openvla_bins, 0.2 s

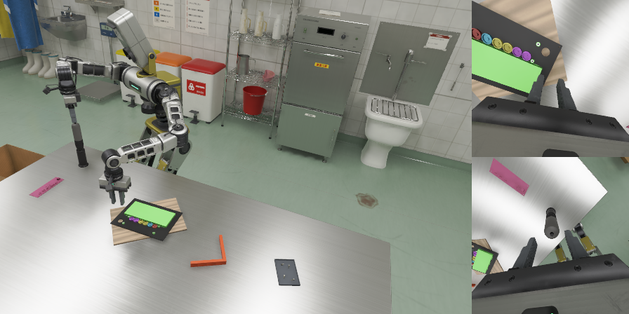R -759 -187 1506, -9 84 54, -47 -51 72, 56. L -487 183 1333, -8 85 53, -99 -13 7, 27. Base. Camera 986, 9 -84 -53

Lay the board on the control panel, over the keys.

128 128 128 128 128 128 129 96 112 139 130 102 111 62 128 128 128
